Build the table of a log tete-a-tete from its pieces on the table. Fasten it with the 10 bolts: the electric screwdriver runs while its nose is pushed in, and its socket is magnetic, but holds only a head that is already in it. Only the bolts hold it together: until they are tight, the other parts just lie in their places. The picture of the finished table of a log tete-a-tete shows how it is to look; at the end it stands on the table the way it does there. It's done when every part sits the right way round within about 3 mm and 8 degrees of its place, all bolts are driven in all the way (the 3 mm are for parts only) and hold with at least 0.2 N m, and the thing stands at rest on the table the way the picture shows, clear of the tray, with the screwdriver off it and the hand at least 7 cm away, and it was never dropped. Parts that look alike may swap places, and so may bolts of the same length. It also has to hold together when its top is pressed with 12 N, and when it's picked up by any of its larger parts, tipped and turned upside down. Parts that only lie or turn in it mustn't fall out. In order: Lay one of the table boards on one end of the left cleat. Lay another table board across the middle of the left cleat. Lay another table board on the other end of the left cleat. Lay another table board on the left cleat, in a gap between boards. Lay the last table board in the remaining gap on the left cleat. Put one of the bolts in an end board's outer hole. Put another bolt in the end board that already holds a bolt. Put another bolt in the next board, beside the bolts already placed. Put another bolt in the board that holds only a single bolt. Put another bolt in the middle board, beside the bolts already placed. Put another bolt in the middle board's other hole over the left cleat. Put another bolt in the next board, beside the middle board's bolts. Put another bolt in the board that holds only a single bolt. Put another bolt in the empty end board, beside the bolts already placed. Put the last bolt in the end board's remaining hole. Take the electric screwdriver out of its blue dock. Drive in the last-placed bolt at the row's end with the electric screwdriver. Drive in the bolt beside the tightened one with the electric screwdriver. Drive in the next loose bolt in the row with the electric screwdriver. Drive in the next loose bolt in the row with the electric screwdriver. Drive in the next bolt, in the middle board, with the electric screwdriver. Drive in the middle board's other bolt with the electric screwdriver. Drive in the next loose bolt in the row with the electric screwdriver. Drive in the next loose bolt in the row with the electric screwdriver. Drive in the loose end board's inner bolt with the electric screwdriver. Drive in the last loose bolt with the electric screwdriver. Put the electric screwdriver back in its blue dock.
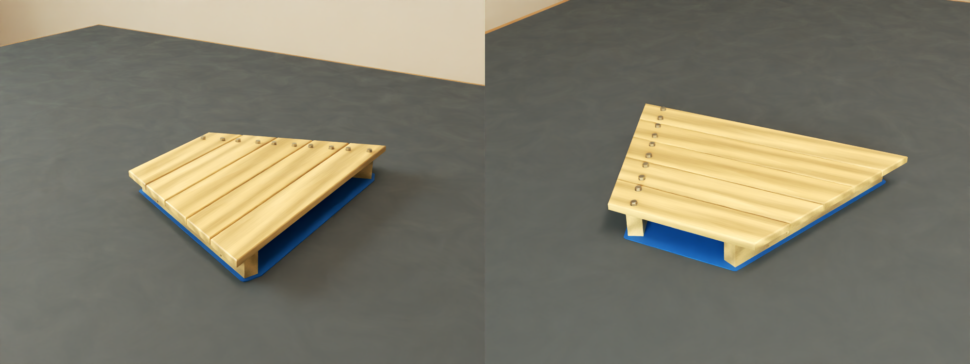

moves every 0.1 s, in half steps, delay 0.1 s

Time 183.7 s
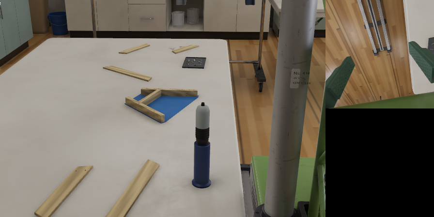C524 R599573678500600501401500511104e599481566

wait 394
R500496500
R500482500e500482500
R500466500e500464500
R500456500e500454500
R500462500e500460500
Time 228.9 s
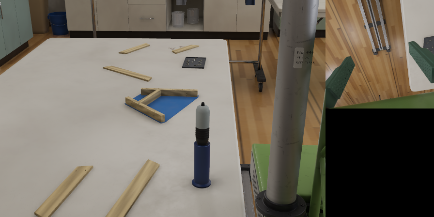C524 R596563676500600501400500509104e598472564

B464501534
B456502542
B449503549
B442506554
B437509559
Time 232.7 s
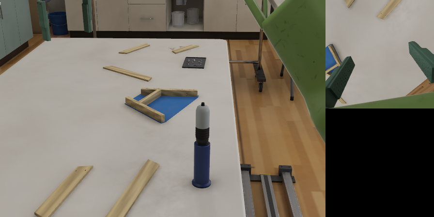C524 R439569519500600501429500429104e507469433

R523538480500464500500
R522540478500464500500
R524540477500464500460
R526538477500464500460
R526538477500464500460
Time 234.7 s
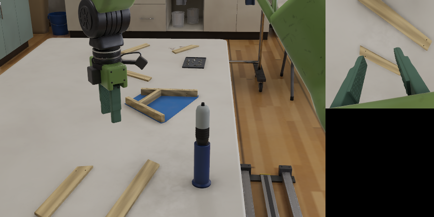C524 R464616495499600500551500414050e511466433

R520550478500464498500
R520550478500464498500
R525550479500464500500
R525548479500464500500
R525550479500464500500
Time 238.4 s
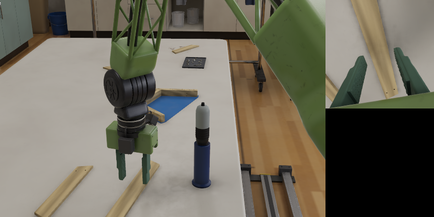C524 R477651481500600499594500467050e503482446

R495534497
R498524498
R498516498
R498510500
hold
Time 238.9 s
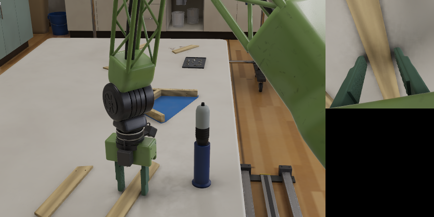C524 R476658481500600499594500467050e500486449

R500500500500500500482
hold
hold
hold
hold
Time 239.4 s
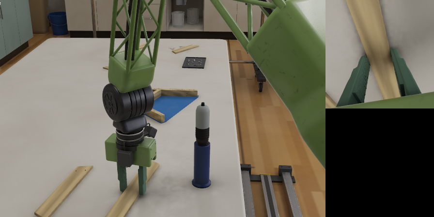C524 R476658481500600499594500467038e500486449

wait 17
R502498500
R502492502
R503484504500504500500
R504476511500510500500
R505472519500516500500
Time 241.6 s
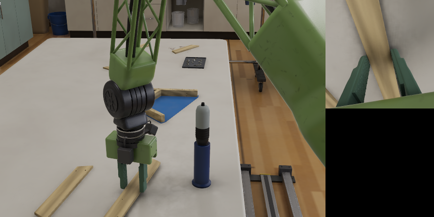C524 R477655481500600500594500465039e501485448

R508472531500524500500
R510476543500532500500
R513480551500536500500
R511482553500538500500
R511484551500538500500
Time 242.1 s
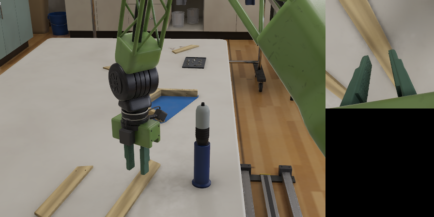C524 R479648493500600499579500439032e508482450

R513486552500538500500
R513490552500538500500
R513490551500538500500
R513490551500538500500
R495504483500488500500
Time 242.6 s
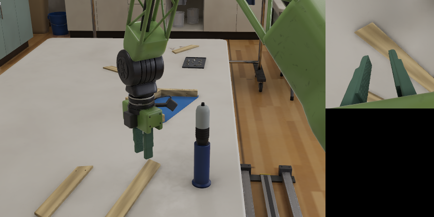C524 R482645505500600499556499417032e512483454

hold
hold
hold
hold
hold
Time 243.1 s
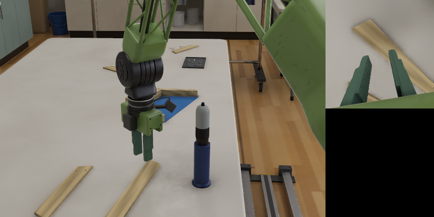C524 R481646502500600499563500422032e512483453

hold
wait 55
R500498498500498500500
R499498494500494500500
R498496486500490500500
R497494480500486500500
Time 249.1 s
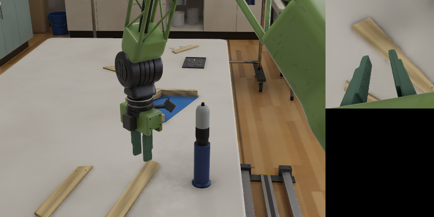C524 R481646501500600499566499425032e511482452

R493492475500480500518
R492492469500476500500
R492492465500474500500
R494494465500474500500
R492496465500474500500
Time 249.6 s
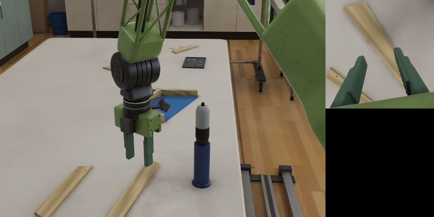C524 R479644492500600499581500441050e509479447

R492496465500474500500
R492498465500474500500
R492502465500474500500
R492508469500478500500
R494514477500484500500
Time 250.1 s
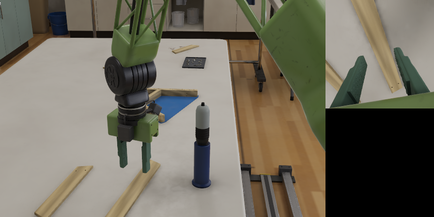C524 R477644484500600500591500459050e507477443

R495518485500488500500
R497518492
R500512498500498500500
hold
hold
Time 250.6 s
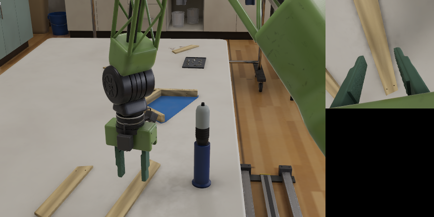C524 R477648481500600500594500466050e504479444

hold
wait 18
R500504500
R500512500
R498522500
R498532500
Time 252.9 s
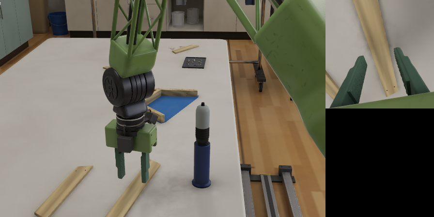C524 R477649481500600500594500466050e504479444

R500538500498500500500
R500534500
R500524500
R500514500
R500508500
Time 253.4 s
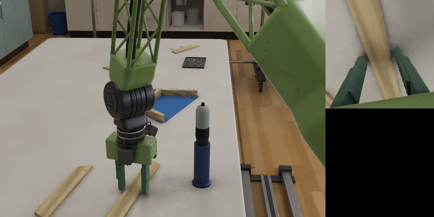C524 R476657481500600499594500466050e501486449

hold
hold
R500498500500500500482
hold
hold
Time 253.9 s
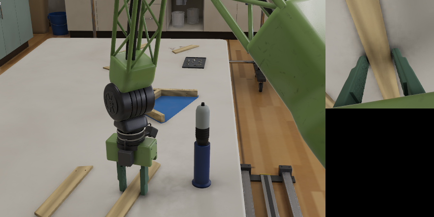C524 R476658481500600499594500466039e501486449

hold
hold
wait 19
R500496500
R500488500
R501480506500506500500
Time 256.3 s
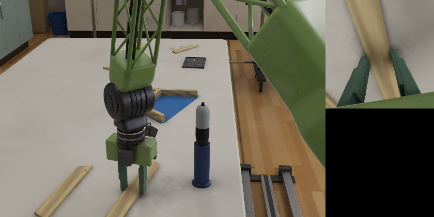C524 R476657481500600499594500466038e501486449

R504472513500512500500
R507472527500520500500
R509472539500528500500
R510478547500534500500
R511480551500536500500
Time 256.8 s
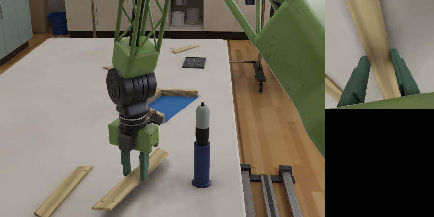C524 R478650488500600499587500450038e505482448

R511484553500538500500
R512486555500538500500
R511486553500538500500
R513488552500538500500
R513488552502538500500
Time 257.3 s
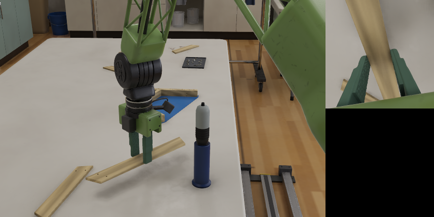C524 R481646503499600499561499421038e512483453

R513488551500538500500
R511488551500538500500
R513492551500538500500
R513492549500536500500
R511490551500536500500
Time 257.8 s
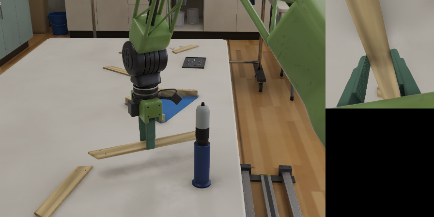C524 R484643516499600499534499406038e516485457

R514490554502538500500
R513492552502538500500
R513492552500538500500
R511492553500538500500
R511494553500538500500
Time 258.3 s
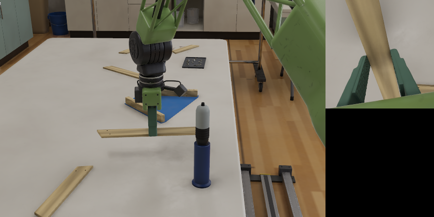C524 R487641530499600499499499400038e520489463

R511494551500538502500
R511496551500538502500
R511496553500538500500
R511496553500538500500
R513496552502538500500
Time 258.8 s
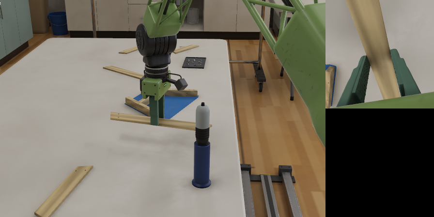C524 R490640544499600499464499407038e523494469

R513494552502538500500
R513494552500538500500
R513496552500538500500
R511498551500538500500
R509498551500538500500
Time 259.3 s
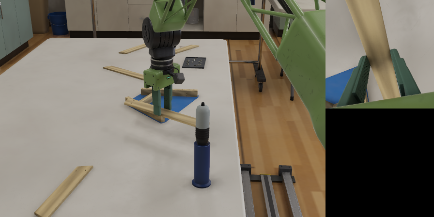C524 R494638559499600500431499427038e527501476

R511500551500538500500
R513500552502536502500
R515498552502536502500
R515500552500538500500
R513502551500538500500
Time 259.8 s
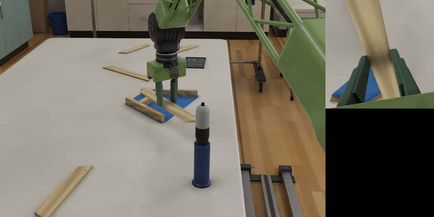C524 R498638573499600501410499456038e530510483

R513500551500538500500
R515498550500538500500
R513500551500538500500
R513500551502538500500
R511502553502538500500
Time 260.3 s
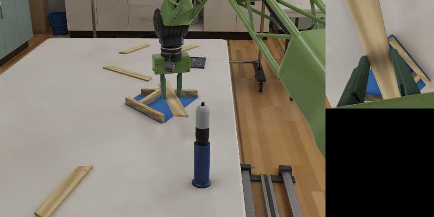C524 R501638585499600501401499486038e532518488

R513504551500538500500
R513506551500538500500
R511504553502538500500
R511504553502538500500
R511506553500538502500
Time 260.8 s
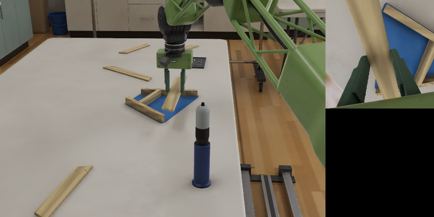C524 R504638599500600502402500522038e534531495

R511510549500534502500
R510518545500532500500
R508528533502526500500
R504534524502516500500
R502530512500508500500
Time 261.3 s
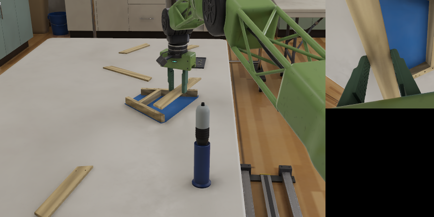C524 R507643610500600502413499548038e536548502

R499526504
R500516500
hold
R500500500
hold
R500500500
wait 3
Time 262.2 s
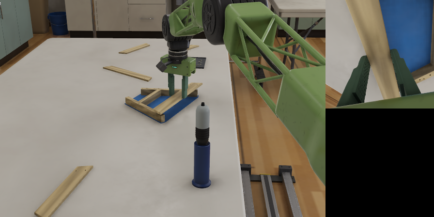C524 R507648612500600502414499550038e536554503

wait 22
R498504500
R496512501
R496516501
R498514500
R500508500
R500506500
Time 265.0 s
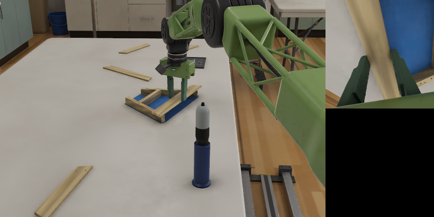C524 R506651612500600502414499550038e536556503

R500504500
hold
hold
hold
hold
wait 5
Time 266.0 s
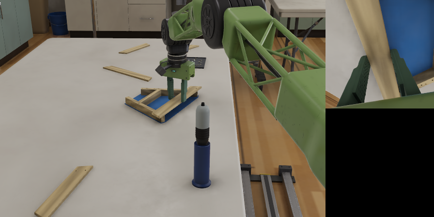C524 R506651612500600502414499550038e536556504

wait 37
R500502500500500500515
R500502500500500500510
hold
hold
R498496500
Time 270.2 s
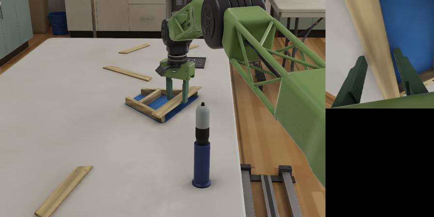C524 R506652612500600502414499550048e536556504

R498490498
R494480491
R488470478
R479466461500498500500
R467468441500496500500
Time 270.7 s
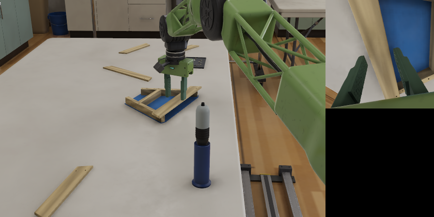C524 R504647608500600502413499550048e535551502

R458474426500496500500
R448478416500496500500
R448484412498496500505
R447486406498496500500
R446486404498496500500
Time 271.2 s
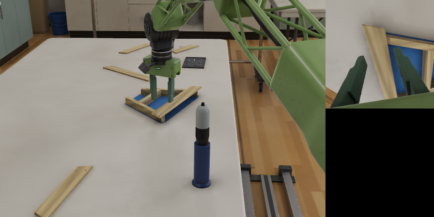C524 R492641587500600502412499547054e528527491

R446484402500494498497
R448488404500494498500
R446490404498496500500
R447490408498496500500
R445492408498496500500
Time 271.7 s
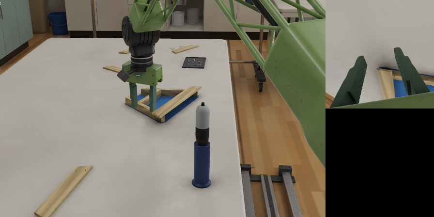C524 R478638562500600502410499543050e518509477

R445494408498496500500
R443496409498494500500
R443498409
R445502410500496500500
R449504407500494500500
